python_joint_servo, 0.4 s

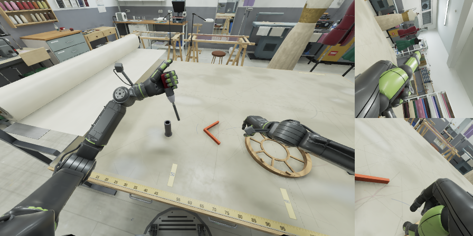R joints 42 79 -54 125 34 -54 62, 470 -335 903, 21 0 -98, 98 -5 21, 10, tips 15 29 125, 15 65 125, 6 43 74, -10 40 66, -21 39 59. L joints 46 24 -30 94 119 -41 54, 512 -3 1174, -35 -85 40, -89 44 14, 0, tips 65 -96 79, 22 -40 74, 5 -38 73, -11 -38 74, -29 -50 78. Torso joints 394. Base. Head 0 45. Camera 104 -1 1365, 70 0 -71, 0 -100 0
right.servo_j([0.729, 1.383, -0.947, 2.174, 0.600, -0.948, 1.087])
right.gripper.move(0.010)
right.move_thumb(0.015, 0.029, 0.125)
right.move_index(0.015, 0.065, 0.125)
right.move_middle(0.006, 0.043, 0.074)
right.move_ring(-0.010, 0.040, 0.066)
right.move_little(-0.021, 0.039, 0.059)
left.servo_j([0.798, 0.424, -0.532, 1.643, 2.079, -0.709, 0.937])
left.gripper.move(0.000)
left.move_thumb(0.065, -0.096, 0.079)
left.move_index(0.022, -0.040, 0.074)
left.move_middle(0.005, -0.038, 0.073)
left.move_ring(-0.011, -0.038, 0.074)
left.move_little(-0.029, -0.050, 0.078)
torso.move(0.394)
base.move(0.000, 0.000, 0.000)
head.move(0.001, 0.787)

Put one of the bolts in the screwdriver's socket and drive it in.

right.servo_j([0.728, 1.386, -0.947, 2.174, 0.600, -0.944, 1.088])
right.gripper.move(0.009)
right.move_middle(0.006, 0.044, 0.074)
left.servo_j([0.802, 0.426, -0.536, 1.645, 2.075, -0.706, 0.943])
left.move_thumb(0.064, -0.096, 0.079)
left.move_index(0.022, -0.041, 0.069)
left.move_middle(0.005, -0.040, 0.068)
left.move_ring(-0.011, -0.040, 0.070)
left.move_little(-0.029, -0.050, 0.077)
base.move(-0.001, -0.004, 0.000)
